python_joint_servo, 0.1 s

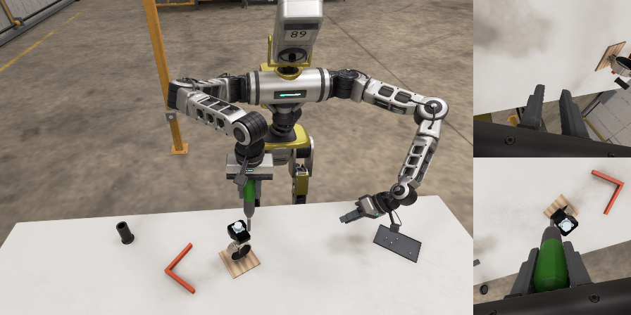R joints 116 30 -105 72 -68 96 45, 522 -183 386, 0 0 -100, -9 -100 0, 30. L joints 90 49 -127 87 -31 46 13, 429 169 113, -11 -68 -72, 29 -72 63, 22. Torso joints 453. Base. Camera 1019 -227 944, -76 2 -65, 5 100 -3
right.servo_j([2.020, 0.519, -1.826, 1.251, -1.191, 1.678, 0.793])
right.gripper.move(0.030)
left.servo_j([1.571, 0.858, -2.212, 1.527, -0.537, 0.806, 0.226])
left.gripper.move(0.022)
torso.move(0.453)
base.move(0.000, 0.000, 0.000)

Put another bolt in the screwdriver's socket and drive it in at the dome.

right.servo_j([2.014, 0.526, -1.846, 1.272, -1.191, 1.647, 0.799])
right.gripper.move(0.001)
left.servo_j([1.530, 0.875, -2.162, 1.512, -0.723, 0.812, 0.607])
torso.move(0.466)
